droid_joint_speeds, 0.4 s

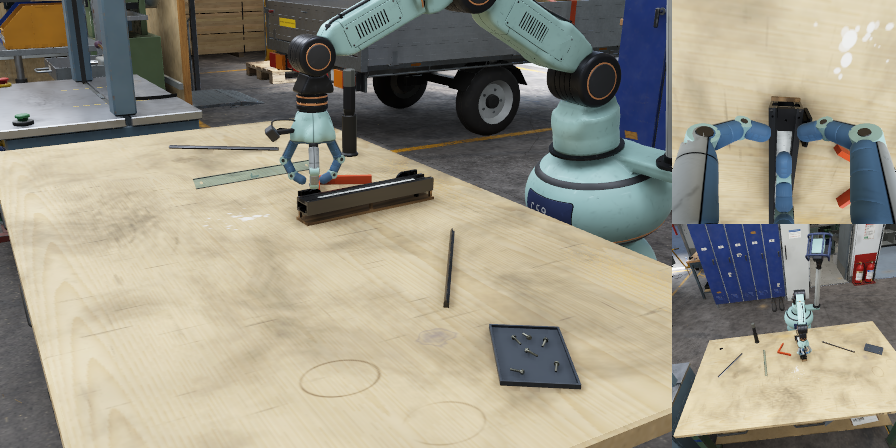R joints 4 41 63 1 64 109, 610 -44 74, 1 0 -100, -39 -92 -1, 32, tips 0 -24 132, 21 12 133, -20 11 132. Torso joints 155. Base. Camera 1192 1191 489, -43 -84 -34, -89 46 -1

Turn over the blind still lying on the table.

[0.01, -0.06, -0.02, 0.00, 0.08, -0.01, 0.77, 0.000, 0.000, 0.000, 0.000, 0.000, 0.000, 0.000, 0.000, 0.000, 0.000, 0.000, 0.000, 0.000]
